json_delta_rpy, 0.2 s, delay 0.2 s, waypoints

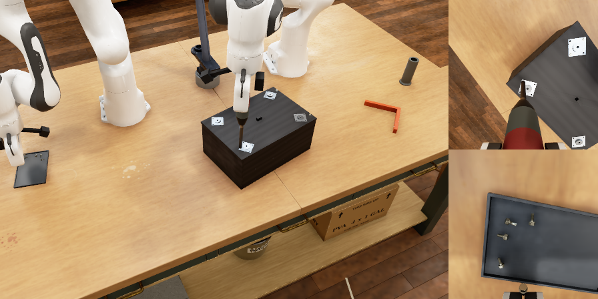R 168 -736 51, 0 -5 -100, 100 -2 0, 2. L 527 -122 325, -1 -2 -100, -86 50 0, 36. Camera 1279 -528 998, -64 30 -71, 43 91 0

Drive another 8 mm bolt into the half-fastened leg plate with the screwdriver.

{"right": {"position": {"x": 57.3, "y": 26.0, "z": 33.8}, "rotation": {"roll": 6.1, "pitch": -0.5, "yaw": -3.9}, "grip": 0.04}, "left": {"position": {"x": 0.1, "y": -0.3, "z": -5.9}, "rotation": {"roll": 0.2, "pitch": -0.1, "yaw": 0.1}, "grip": 0.00}}
